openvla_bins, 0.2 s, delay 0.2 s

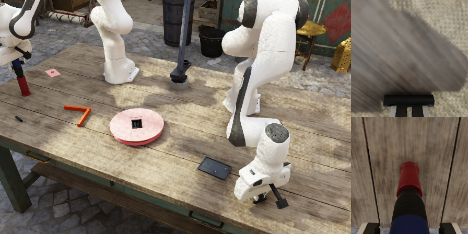R -780 -257 1468, -1 81 58, -39 53 -75, 58. L 289 271 1026, -2 81 59, -91 23 -34, 5. Camera 1603, 2 -81 -59

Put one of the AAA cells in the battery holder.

128 128 128 128 128 128 186 130 130 125 128 128 128 23
